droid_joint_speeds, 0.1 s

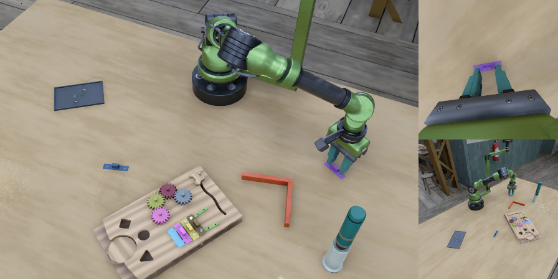R joints -26 58 63 100 -79 74 -64, 154 412 23, 0 0 -100, -45 -89 0, 32. Camera 936 397 993, -57 -26 -78, -42 91 0

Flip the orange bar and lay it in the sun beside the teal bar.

[-0.01, 0.03, -0.03, 0.00, -0.02, -0.04, 0.03, 0.66]
